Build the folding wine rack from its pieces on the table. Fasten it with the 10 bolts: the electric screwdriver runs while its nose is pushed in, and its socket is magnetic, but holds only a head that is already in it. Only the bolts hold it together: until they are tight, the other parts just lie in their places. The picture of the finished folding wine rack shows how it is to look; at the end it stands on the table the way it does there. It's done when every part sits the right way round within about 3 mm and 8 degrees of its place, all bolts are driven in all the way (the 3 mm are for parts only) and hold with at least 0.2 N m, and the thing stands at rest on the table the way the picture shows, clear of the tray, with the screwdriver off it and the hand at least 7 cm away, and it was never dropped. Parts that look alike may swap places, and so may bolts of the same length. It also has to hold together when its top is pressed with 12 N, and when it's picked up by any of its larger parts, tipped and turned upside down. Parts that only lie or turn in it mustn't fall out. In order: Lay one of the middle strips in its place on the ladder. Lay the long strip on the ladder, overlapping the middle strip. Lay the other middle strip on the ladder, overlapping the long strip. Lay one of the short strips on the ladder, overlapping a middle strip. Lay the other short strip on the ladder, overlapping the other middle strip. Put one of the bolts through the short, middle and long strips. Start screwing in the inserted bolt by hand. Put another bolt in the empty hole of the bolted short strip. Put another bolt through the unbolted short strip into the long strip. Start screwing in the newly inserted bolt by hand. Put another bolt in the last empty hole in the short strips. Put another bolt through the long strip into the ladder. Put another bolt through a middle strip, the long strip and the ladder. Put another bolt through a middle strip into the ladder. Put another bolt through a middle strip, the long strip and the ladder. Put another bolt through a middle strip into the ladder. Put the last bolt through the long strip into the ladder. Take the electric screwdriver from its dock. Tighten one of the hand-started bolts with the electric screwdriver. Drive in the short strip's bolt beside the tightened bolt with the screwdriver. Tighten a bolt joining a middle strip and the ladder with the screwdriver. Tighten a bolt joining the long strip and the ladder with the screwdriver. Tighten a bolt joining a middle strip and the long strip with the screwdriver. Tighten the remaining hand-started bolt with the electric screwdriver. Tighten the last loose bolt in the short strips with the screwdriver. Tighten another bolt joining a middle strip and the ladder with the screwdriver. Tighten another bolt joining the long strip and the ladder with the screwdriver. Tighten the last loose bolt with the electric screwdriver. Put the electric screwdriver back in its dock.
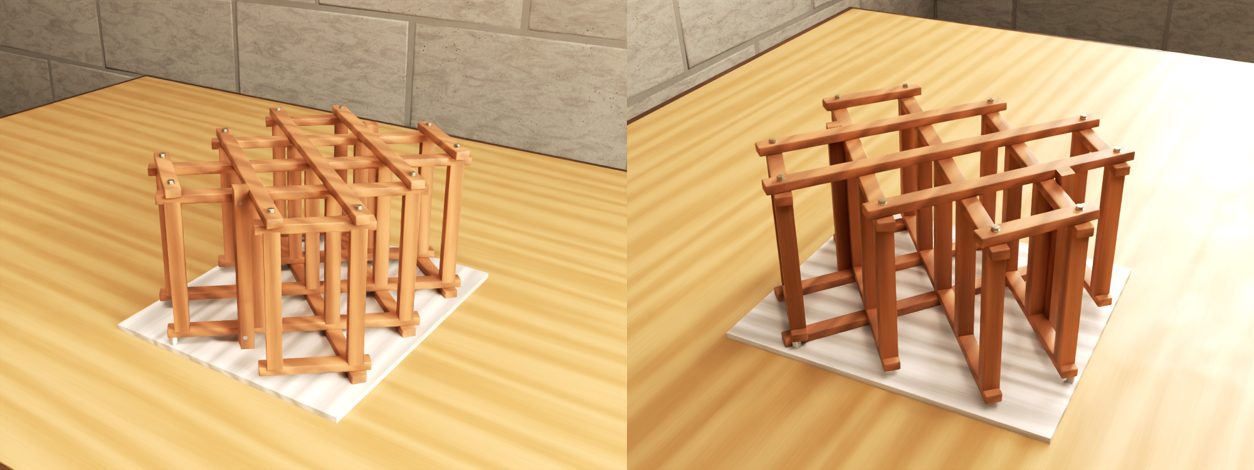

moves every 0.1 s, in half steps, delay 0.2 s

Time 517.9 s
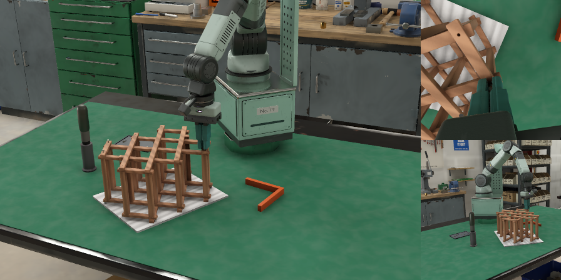C523 R493677655500600499592500462006e532562699

hold
hold
Re510504496
hold
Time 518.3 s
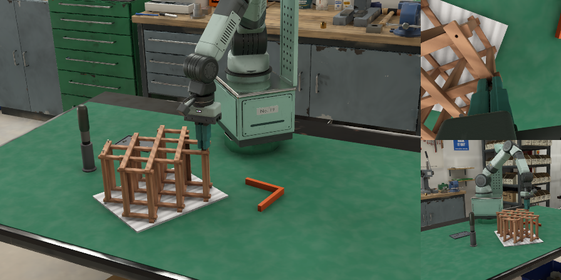C523 R493677655500600499592500460006e532562699

R498498500
hold
hold
hold
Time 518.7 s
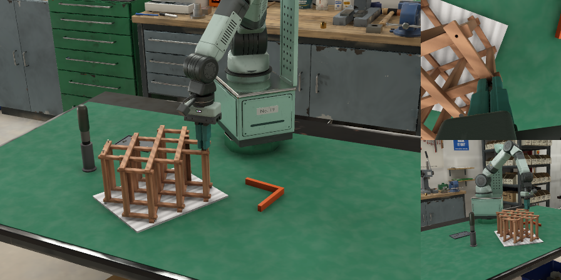C523 R493677655500600499592500460006e533563699

hold
hold
hold
hold
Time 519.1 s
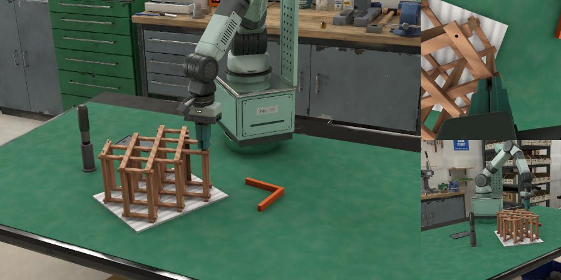C523 R493677655500600499592500460006e533563699

hold
hold
hold
hold
